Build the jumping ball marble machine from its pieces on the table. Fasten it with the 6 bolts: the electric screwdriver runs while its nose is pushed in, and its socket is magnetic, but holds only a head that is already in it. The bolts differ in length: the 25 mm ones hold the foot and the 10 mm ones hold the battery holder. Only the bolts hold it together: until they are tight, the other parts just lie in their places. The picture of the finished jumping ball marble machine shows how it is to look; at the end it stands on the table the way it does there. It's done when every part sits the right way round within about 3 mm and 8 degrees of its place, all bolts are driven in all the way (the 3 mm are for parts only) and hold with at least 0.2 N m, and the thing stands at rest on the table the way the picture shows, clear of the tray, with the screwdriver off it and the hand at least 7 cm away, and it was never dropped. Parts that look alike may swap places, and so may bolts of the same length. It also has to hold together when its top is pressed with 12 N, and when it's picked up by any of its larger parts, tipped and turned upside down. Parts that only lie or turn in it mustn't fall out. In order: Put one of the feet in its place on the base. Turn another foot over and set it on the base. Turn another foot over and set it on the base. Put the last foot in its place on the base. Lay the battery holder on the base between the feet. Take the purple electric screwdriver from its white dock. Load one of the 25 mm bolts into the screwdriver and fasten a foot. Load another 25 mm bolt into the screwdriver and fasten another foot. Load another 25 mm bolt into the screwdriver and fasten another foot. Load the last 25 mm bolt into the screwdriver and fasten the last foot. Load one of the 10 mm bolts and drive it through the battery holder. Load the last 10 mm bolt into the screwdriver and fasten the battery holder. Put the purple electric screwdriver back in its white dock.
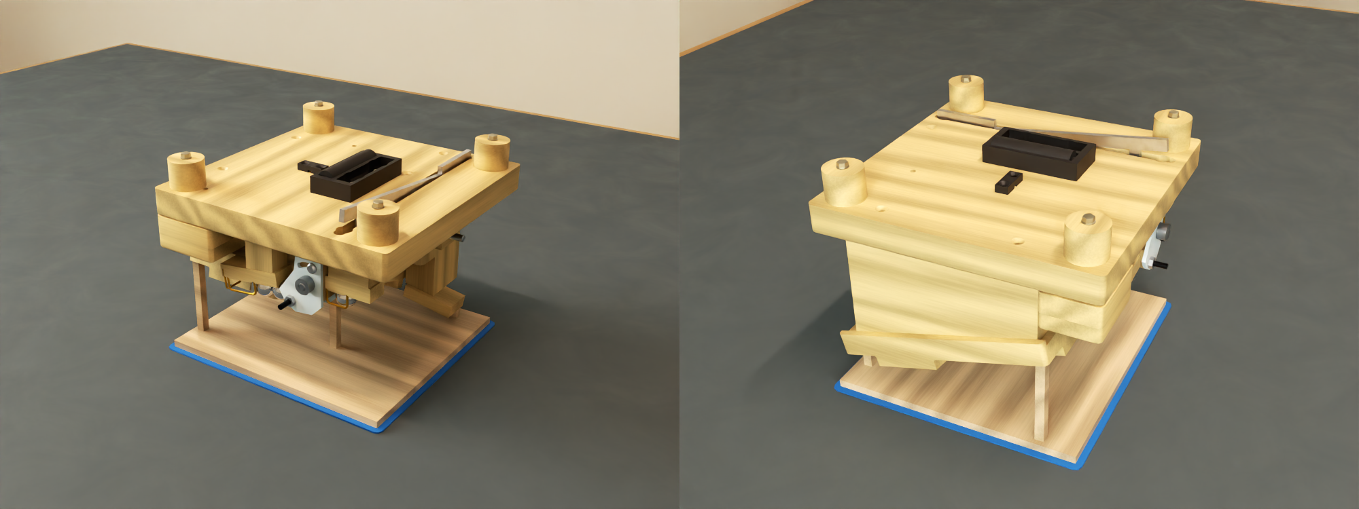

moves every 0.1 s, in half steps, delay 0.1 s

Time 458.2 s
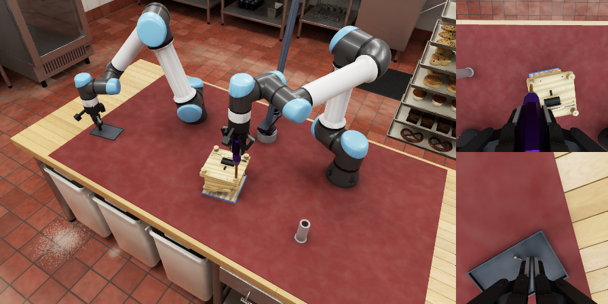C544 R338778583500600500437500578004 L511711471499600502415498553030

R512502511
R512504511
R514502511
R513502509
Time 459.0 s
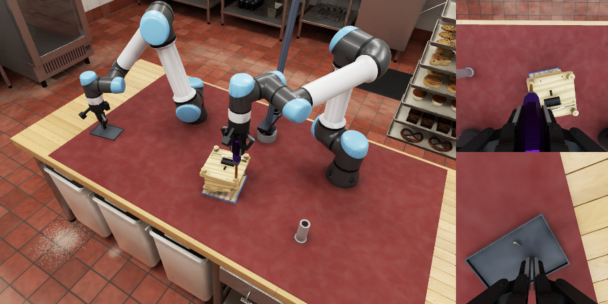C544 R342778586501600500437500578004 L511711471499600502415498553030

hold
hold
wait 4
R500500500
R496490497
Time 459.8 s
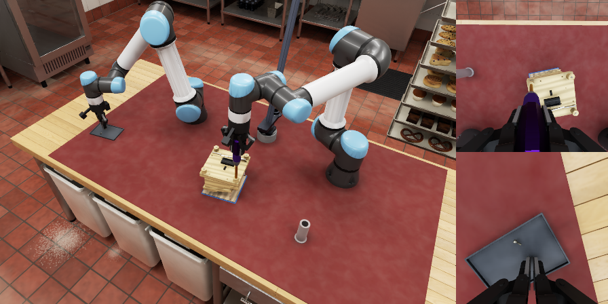C544 R343778586501600500437500578004 L511711471499600502415498553030

R493480493500500500504
R489478484
R486486477
R489494482
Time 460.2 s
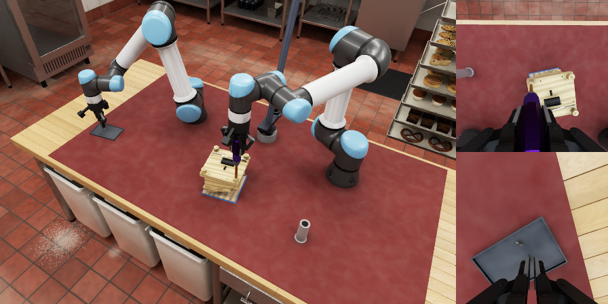C544 R341775584501600500437500578006 L511711471499600502415498553030

hold
hold
hold
hold
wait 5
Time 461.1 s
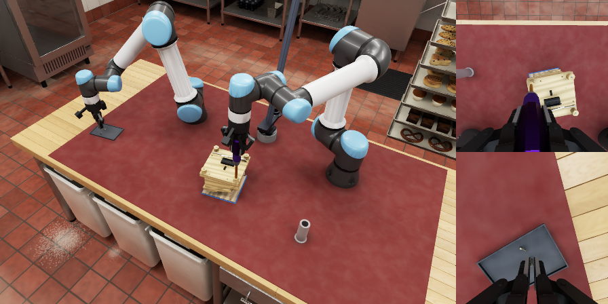C544 R340774582501600500437500578006 L511711471499600502415498553030

hold
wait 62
R500502500
R502512502500502500500
R506522503500506500500
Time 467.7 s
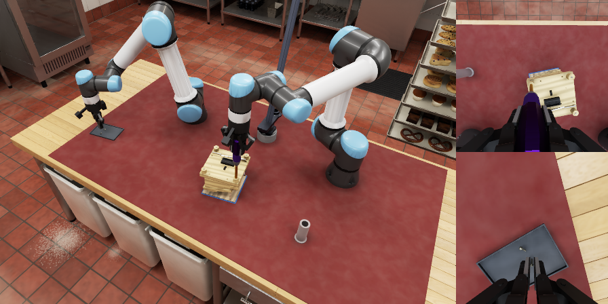C544 R340775582501600500437500578006 L511711471499600502415498553030

R506520503
hold
hold
hold
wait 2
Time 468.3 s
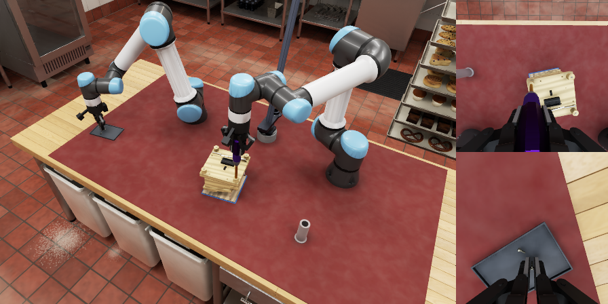C544 R341778583501600500439500579006 L511711471499600502415498553030

hold
R500502500
R500504500
R500506500
R500504500
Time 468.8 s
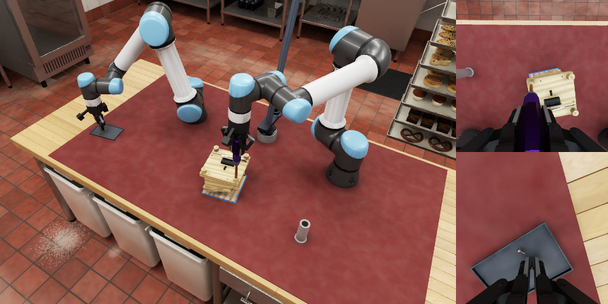C544 R341778583501600500439500579006 L511711471499600502415498553030

R500504500
R500504500
R500506500
R500506500
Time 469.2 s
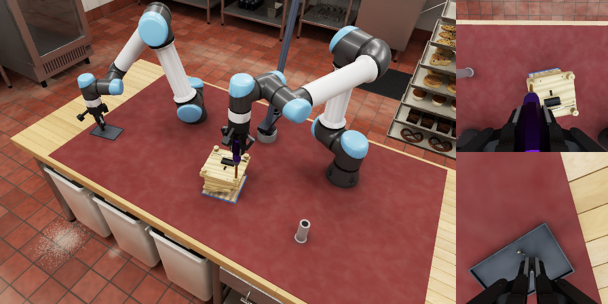C544 R341780583501600500439500579006 L511711471499600502415498553030

hold
R500504500
hold
R500500500
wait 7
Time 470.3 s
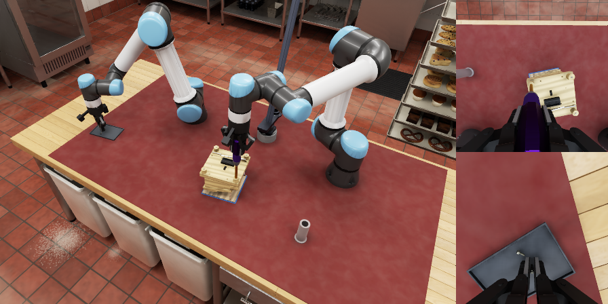C544 R341780583501600500439500579006 L511711471499600502415498553030

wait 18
R500500500500500500494
hold
hold
hold
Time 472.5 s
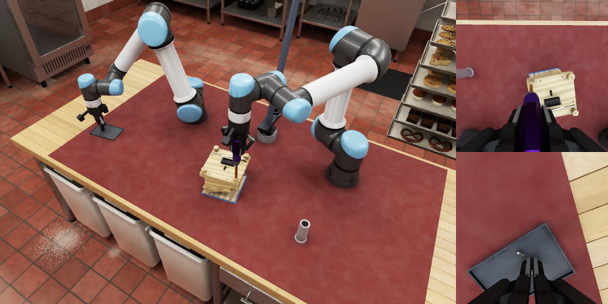C544 R341780583501600500439500579002 L511711471499600502415498553030

L500500500
L500480500
R500490500 L495462503502500502500
R500466498500502500500 L486448510503500507500
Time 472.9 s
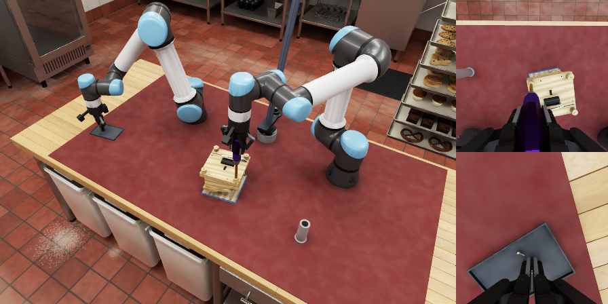C544 R341780583501600500439500579002 L511709471499600502415498553030

R514446490498506498500 L472448517504500509500
R544444474497514493500 L462464527506500511500
R569454460494522489500 L455480534510500514500
R581474450493526484500 L452488536510500514500
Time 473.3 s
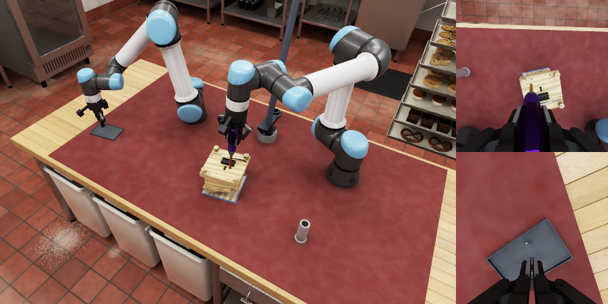C544 R345771580502600499444502583002 L506699475493600505415492552030

R586490447493530482500 L452494536509500516500
R586498445494532480500 L452500536511500518500
R582498446494532480500 L454504536513500519500
R577500450494532480500 L454506536513500519500
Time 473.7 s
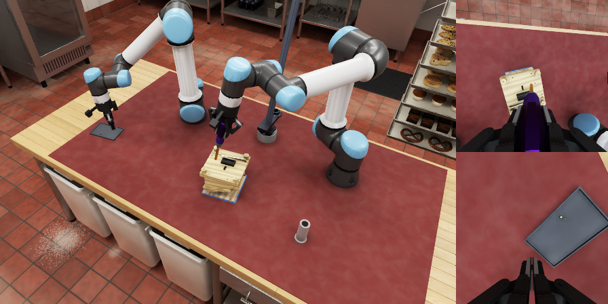C544 R365767568514599492466512593002 L494698484480597513417477551030

R574500453496534479500 L454506536510500520500
R572502455496534477500 L457508534510500520500
R572502455496532477500 L455510534512500521500
R572502455498532477500 L453512534512500521500
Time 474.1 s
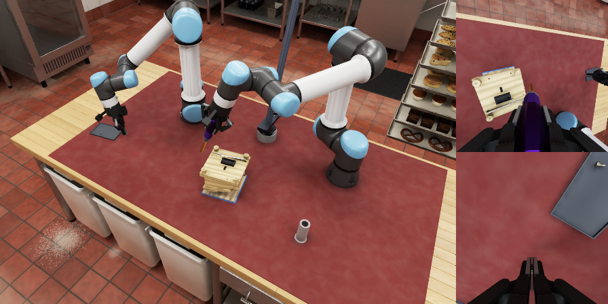C544 R379767559524596486489517598002 L486700490469593519421463549030

R572500455500532478500 L452514536512500521500
R572498455500532478500 L452516540512500521500
R574498455501530476500 L454520538512500521500
R576498454501530476500 L457532534511500518500
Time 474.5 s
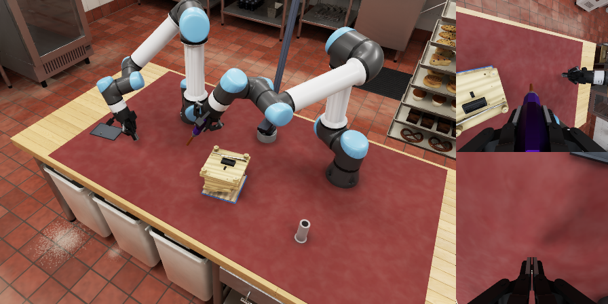C544 R396767549536591479518515597002 L474704499455585528428447545030

R579500450503530476500 L462546529511500518500
R586502447503530474500 L469560523511498516500
R584502447503526476500 L481568517510500514500
R582502446502524478500 L488576510508500514500
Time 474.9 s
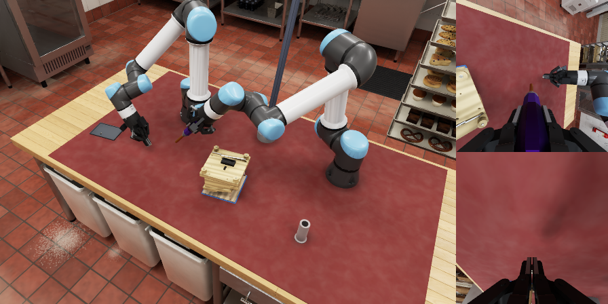C544 R411766540544586474538508592002 L467712505446577533434437541030

R573502451501518482500 L488574508506500511500
R561500461503514486500 L486568510506500509500
R541498475502508492500 L482552511505500507500
R521500488499504496500 L481538513
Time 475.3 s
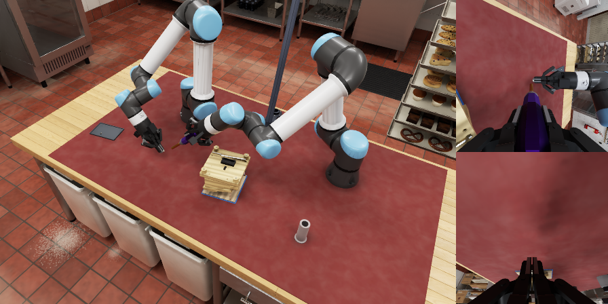C544 R428767529551580470552499586002 L463730507440571537440429538030

L484524511
hold
hold
hold
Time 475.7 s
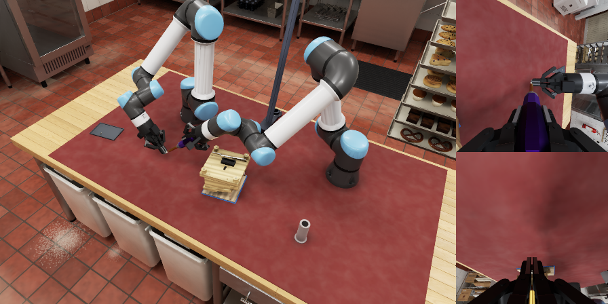C544 R429767528552579469552499585002 L460734509439570537441429537030

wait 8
L500500500
hold
hold
hold
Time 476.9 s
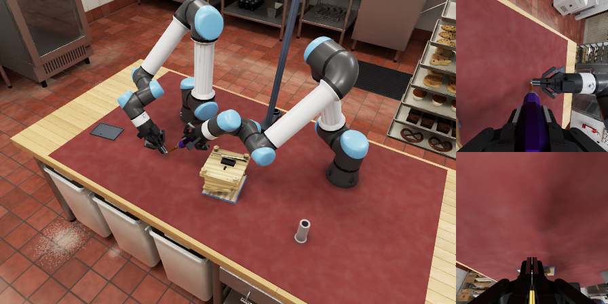C544 R429767528552580469552499585002 L460734509439570537441429537030

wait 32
R502498498
R507492495
R512488492
R512488492
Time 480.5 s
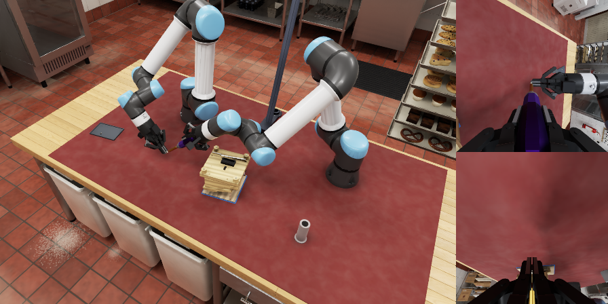C544 R430766527552580469552499585002 L460734509439570537441429537030

R509490494
R505492495
R505490497
R505492497
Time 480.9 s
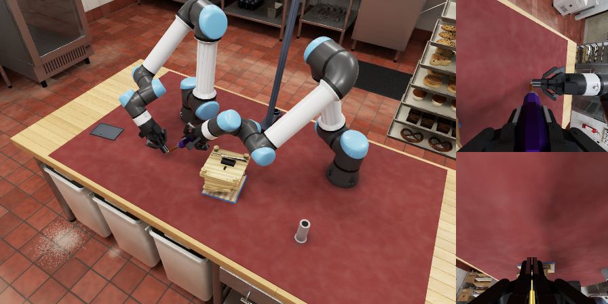C544 R432763526552580469552499585002 L460734509439570537441429537030

R505494497
R503496496
R503496496
R503496496
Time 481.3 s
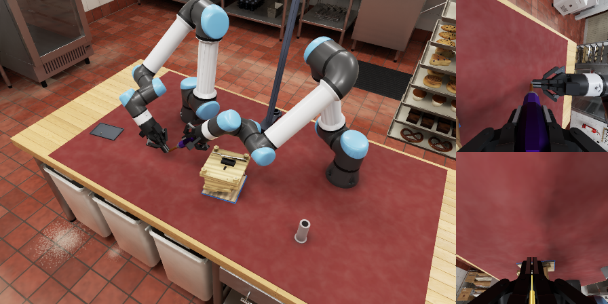C544 R433762526552580469552499585002 L460734509439570537441429537030

L500498500502500502500
R502498498
R504500501
R504498503
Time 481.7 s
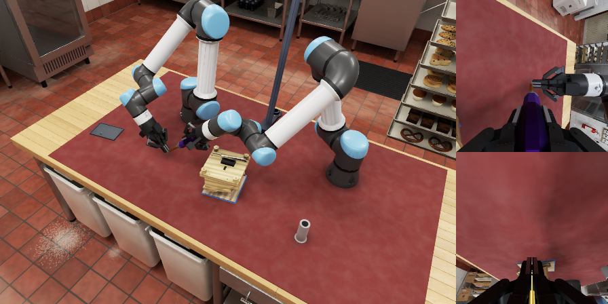C544 R433762525552580469552499585002 L461734509439570537441428537030

L498500502
R500496500
hold
R498500498
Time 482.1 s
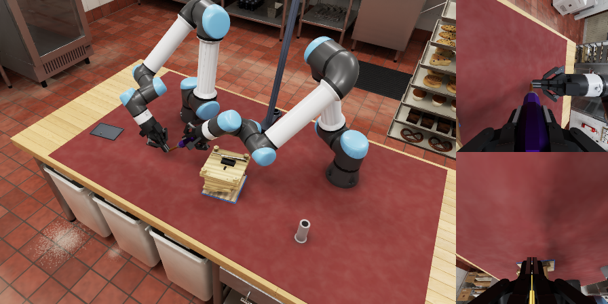C544 R433762526552580469552499585002 L461734509439569538441428537030

R501500496
R502500498
R504498499 L500500502500500500500
R507496497
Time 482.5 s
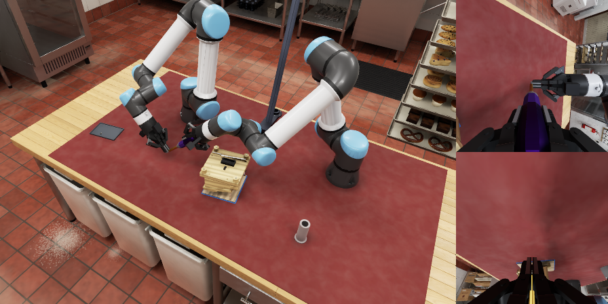C544 R433762526552580469552499585002 L461734509439570538441428537030

R507492495
R507492495
R507492495
hold
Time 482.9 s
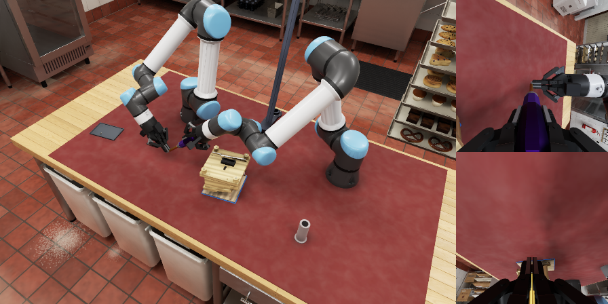C544 R434761525552580469552499585002 L461733509439570537441429537030

hold
R500500500
hold
R500500500
